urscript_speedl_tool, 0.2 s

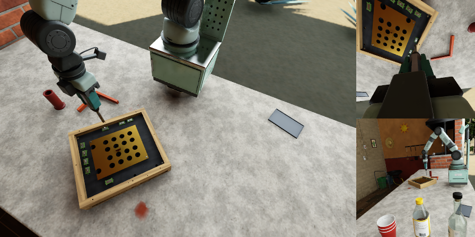R -253 424 327, 0 100 0, -89 0 47, 29. Camera 644, 5 84 54, 100 -6 0

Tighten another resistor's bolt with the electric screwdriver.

speedl(in_tool([0.024, 0.023, 0.030, 0.00, 0.00, 0.00]), a=5)
rq_move(255)
